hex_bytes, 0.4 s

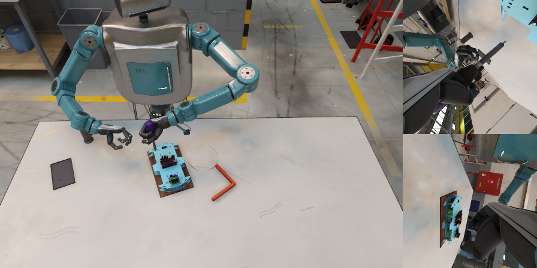R -345 1020 769, 50 55 -67, 84 -13 53, 4, tips 18 33 106, 18 61 108, 6 44 74. L -241 905 707, -47 16 -87, 86 -14 -49, 0, tips 36 -63 103, 20 -35 71, 6 -34 70. Base. Camera 1148, -1 77 64, 100 1 0

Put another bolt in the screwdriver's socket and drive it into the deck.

83B6CE7D17F0B339ABF4C800800800800800800800800800A16AFC69B800800800FFF800800800800800800800800800800800800
